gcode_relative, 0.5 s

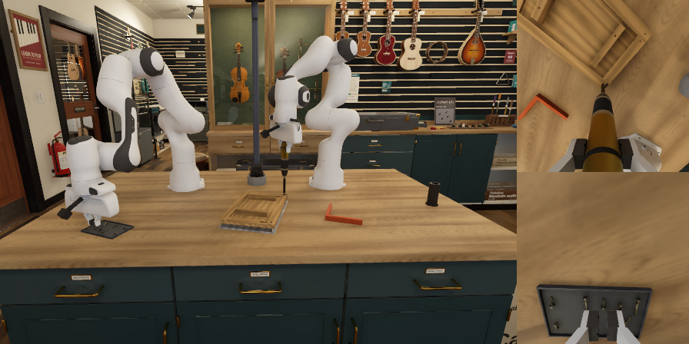R 556 -558 46, 0 0 -100, -36 -93 0, 7. L 288 114 240, 0 0 -100, -92 -40 0, 31. Camera 1476 -18 463, -97 2 -26, 2 100 -1

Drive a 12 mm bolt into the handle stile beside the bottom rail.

T1 G91 G1 X0.0 Y0.0 Z0.0 A0.0 B0.0 C0.0 S8.7
T2 G91 G1 X-0.1 Y0.0 Z-6.0 A0.0 B0.0 C0.0 S0.0
